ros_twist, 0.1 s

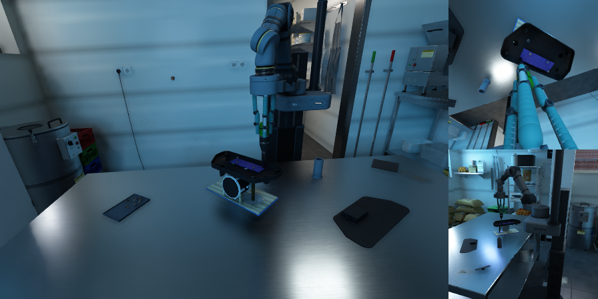R 531 -267 271, -2 2 -100, 37 -93 -2, 35. Base. Camera 1288 -438 512, -93 2 -37, 5 100 -5

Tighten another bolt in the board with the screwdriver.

twist: {linear: {x: 0.001, y: -0.007, z: 0.018}, angular: {x: 0.00, y: 0.00, z: 0.00}}
gripper: {position: 0.000}
cmd_vel: {linear: {x: 0.000, y: 0.000}, angular: {z: 0.00}}
